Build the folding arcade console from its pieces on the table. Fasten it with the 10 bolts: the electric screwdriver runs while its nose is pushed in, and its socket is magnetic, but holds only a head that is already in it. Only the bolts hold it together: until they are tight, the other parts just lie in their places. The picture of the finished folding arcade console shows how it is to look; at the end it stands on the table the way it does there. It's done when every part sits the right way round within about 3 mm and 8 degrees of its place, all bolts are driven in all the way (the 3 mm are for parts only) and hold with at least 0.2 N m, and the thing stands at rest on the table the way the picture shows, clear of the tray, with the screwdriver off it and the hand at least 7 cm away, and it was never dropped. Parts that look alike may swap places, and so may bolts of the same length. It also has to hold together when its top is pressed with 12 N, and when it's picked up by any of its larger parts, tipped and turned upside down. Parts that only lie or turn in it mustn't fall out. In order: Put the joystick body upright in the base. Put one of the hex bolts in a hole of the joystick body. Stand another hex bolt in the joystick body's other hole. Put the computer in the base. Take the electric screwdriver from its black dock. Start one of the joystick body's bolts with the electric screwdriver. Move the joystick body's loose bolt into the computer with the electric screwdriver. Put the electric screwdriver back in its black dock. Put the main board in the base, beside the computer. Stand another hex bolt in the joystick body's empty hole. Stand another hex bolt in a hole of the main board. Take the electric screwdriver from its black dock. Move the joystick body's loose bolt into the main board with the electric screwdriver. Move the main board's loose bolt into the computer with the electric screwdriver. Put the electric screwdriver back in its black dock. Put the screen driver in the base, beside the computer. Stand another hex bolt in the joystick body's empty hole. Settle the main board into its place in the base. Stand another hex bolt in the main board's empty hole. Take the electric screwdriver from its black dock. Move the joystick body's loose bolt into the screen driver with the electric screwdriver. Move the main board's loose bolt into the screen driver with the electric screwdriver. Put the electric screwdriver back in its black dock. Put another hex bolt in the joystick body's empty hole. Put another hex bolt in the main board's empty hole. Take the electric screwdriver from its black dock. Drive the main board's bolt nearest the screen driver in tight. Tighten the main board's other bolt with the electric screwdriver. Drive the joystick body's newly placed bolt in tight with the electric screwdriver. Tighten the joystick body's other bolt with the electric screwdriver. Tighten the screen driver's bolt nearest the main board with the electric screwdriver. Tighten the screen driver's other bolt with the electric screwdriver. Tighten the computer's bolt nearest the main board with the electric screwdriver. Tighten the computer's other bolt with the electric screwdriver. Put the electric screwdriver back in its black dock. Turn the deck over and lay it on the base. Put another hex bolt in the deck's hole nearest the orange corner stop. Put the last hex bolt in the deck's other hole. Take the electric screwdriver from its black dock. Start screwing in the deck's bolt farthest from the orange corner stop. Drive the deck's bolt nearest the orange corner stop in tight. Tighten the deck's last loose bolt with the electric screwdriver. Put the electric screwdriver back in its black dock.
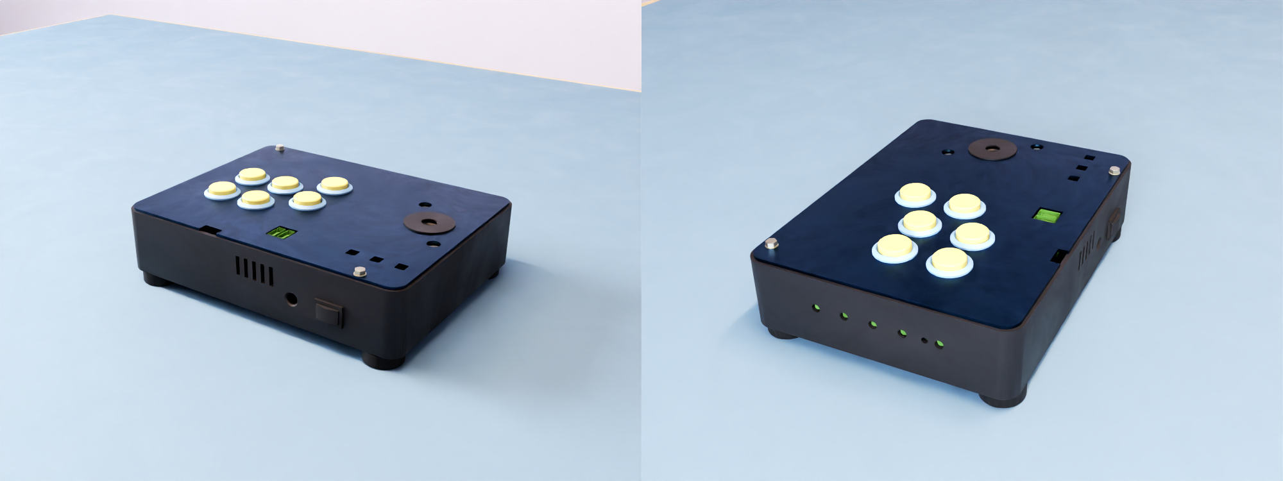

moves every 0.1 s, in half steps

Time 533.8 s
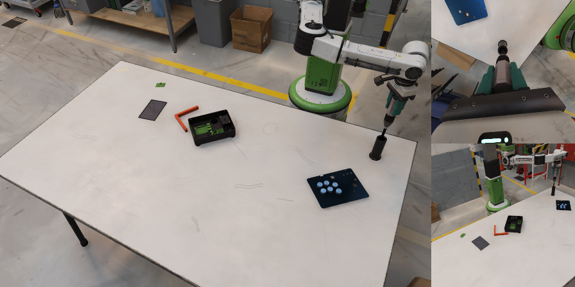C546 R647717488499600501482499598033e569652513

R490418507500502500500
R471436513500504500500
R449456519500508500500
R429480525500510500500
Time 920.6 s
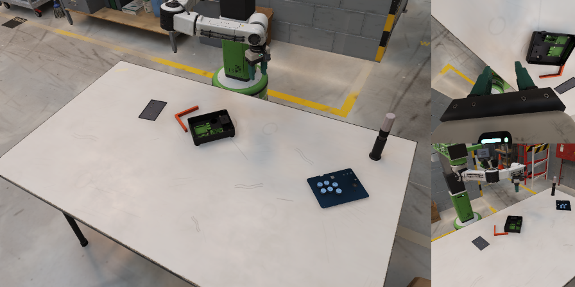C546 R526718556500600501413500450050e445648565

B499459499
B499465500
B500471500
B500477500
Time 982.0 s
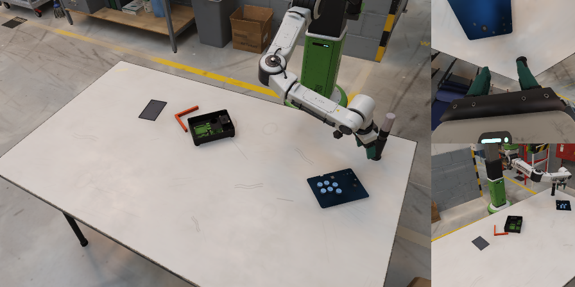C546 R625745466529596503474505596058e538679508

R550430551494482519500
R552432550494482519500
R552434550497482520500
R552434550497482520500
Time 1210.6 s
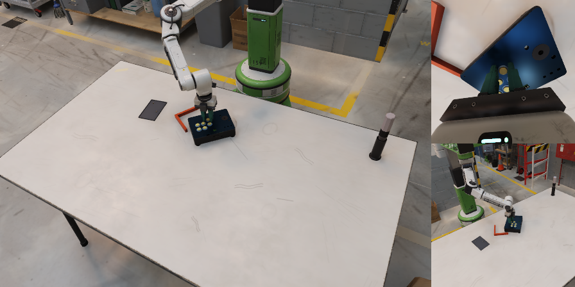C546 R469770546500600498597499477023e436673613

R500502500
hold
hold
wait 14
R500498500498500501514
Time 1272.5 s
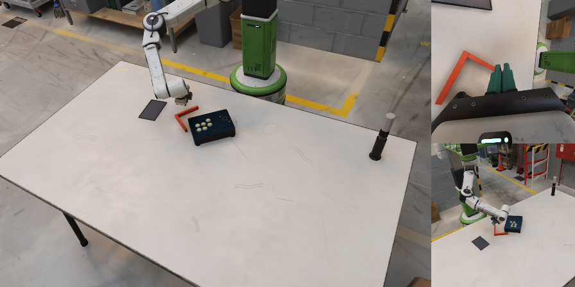C546 R443762577498580560517441579006e416680612

R585480459487450462500
R583480460488448463500
R580482459489448465500
R578486454487446466500
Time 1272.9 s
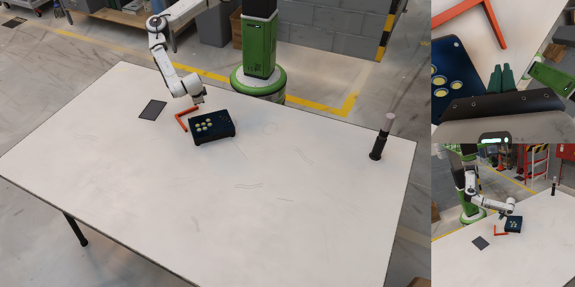C546 R461758568499585552471450581006e420680605

R574492447487446466500
R569496442488446468500
R566498440487444471500
R559500434486442473500
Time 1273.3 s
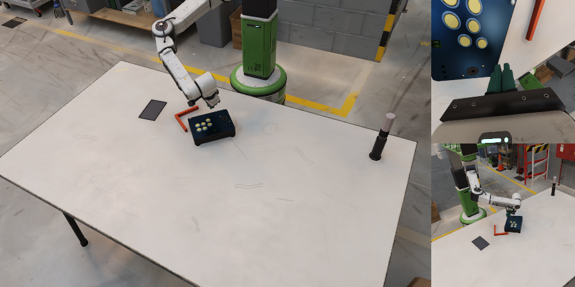C546 R475757555499590544430468564006e428681595

R556504429486442473500
R553506424486442473500
R552506422487442475500
R546506423487444480500
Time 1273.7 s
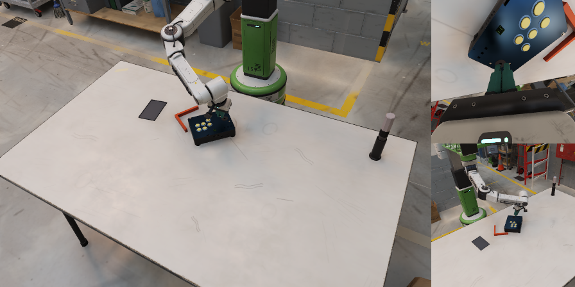C546 R487759539499594535405488529006e439681584

R541506430488448481500
R534506443490456485500
R529506456492466488500
R518510473495480494500
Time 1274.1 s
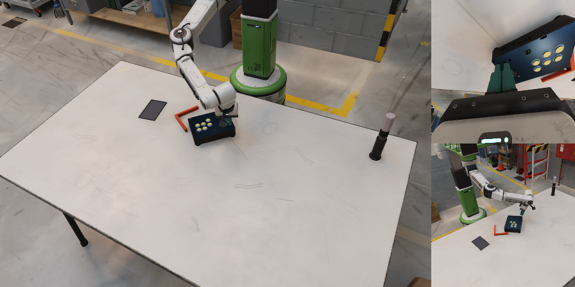C546 R494760527499596529400499500006e449682577

R507516487496490497500
R501512497497496499500
R500504500
R500500500
hold
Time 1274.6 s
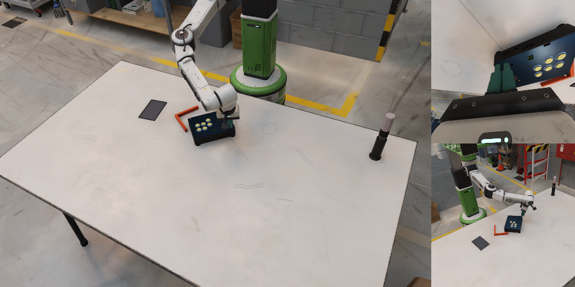C546 R494762526499596528400500497006e451683577

hold
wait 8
R500504500
R500516500
R500528500
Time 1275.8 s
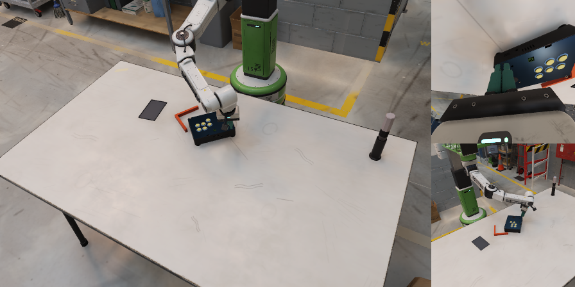C546 R494765526499596528400500498006e451684577

R502530499
R502522499
R500512500
R498504501
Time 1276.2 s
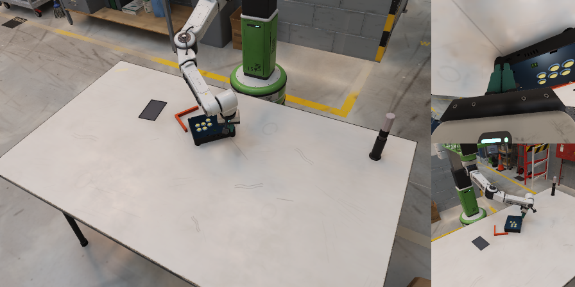C546 R494769526499596528400500498006e453686577

R498502501
hold
R499502498
hold
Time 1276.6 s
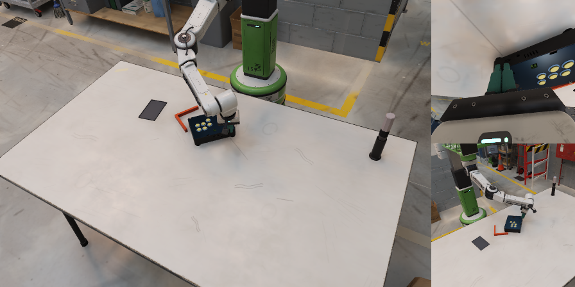C546 R494769526499596528400500498006e453687577

R502502499
hold
R500502500
hold
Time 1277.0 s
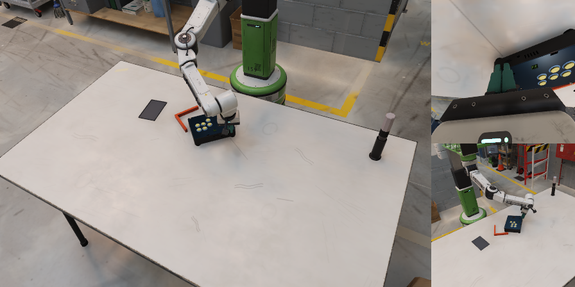C546 R494770526499596528400500498006e453687577

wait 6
R501500502
R501500502500500500504
hold
R500500500
hold
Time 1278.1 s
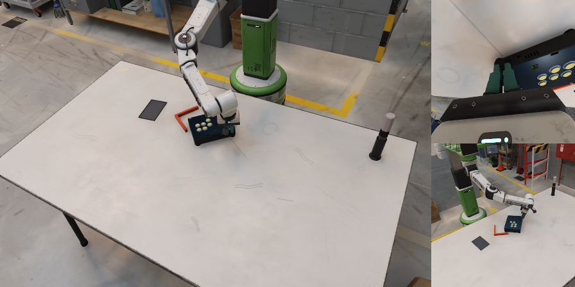C546 R494770526499596528400500498010e453687577

hold
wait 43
R500494500
R500484500
R500476500
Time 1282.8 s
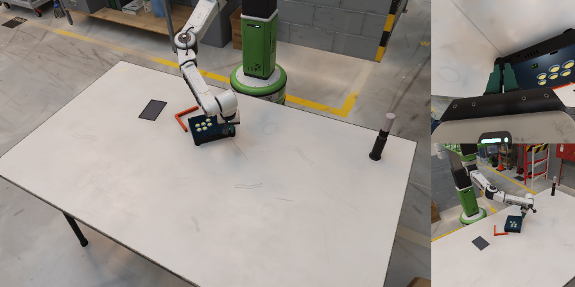C546 R494769526499596528400500498010e453686576

R500474500
R498478501
R498482501
R500488500
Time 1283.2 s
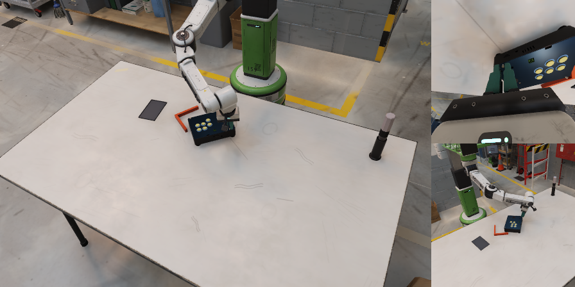C546 R494764526499596528400500498010e451684577

R500494500
hold
hold
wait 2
B501503500
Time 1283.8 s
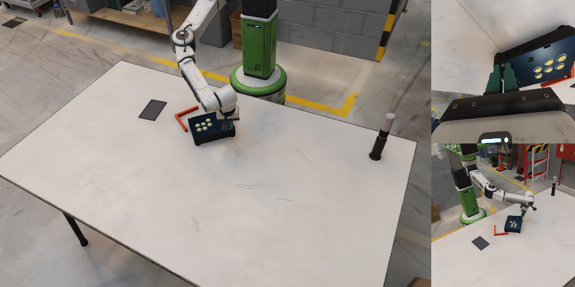C546 R494763526499596528400500498010e451683576

B502510500
B503518500
R503498501 B504526500
B506534500
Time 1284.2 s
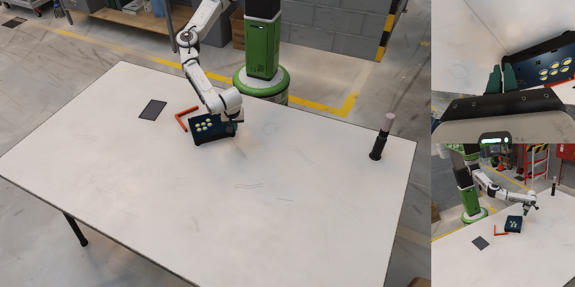C546 R500763521499596528400500498010e458683572

B508542500
B509548500
B509554500
R500500500 B510559500
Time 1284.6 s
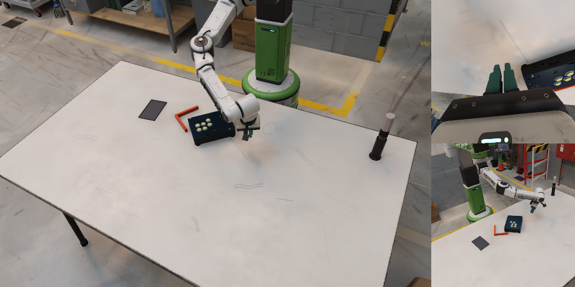C546 R517763508499596528400500498010e474683558

B511562500
B512565500
B512567500
B512567500
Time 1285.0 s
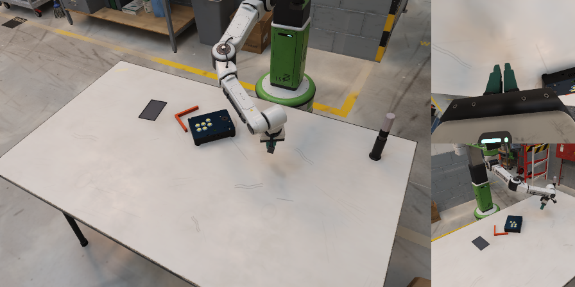C546 R540763490499596528400500498010e497683540

B512565500
B511563501
B510560501
B510556500
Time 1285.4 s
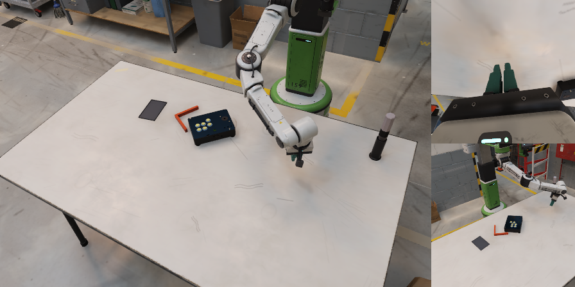C546 R562763472499596528400500497010e520683522

B509550500
B508543500
B506536500
B505529500
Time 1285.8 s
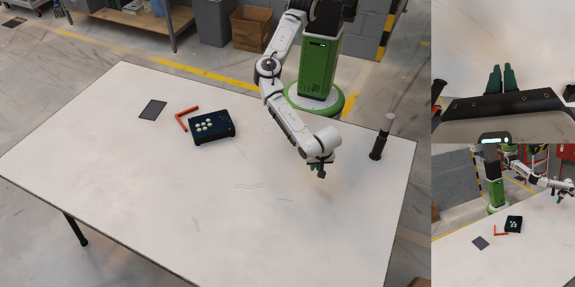C546 R578763460499596528400500497010e535683510

B504521500
B502512500
hold
hold
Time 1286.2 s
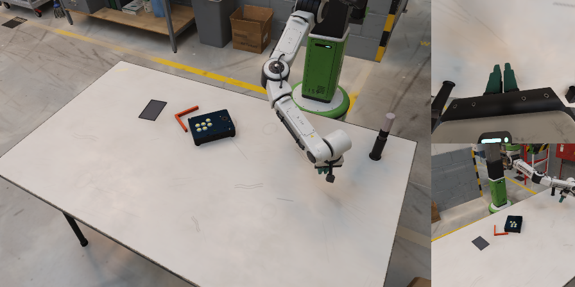C546 R583763456499596528400500497010e540683506

hold
hold
hold
hold
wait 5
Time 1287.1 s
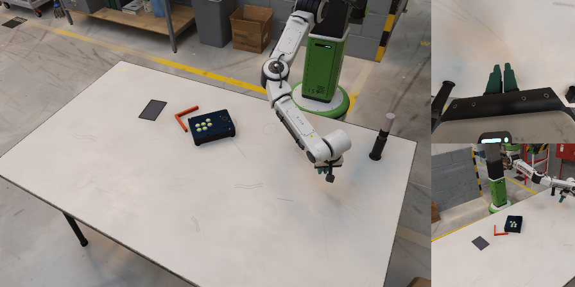C546 R583763456499596528400500497010e540683506

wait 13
R504496503500502500540
R516488510497510504540
R531476518496520504540
R548466525495530507540
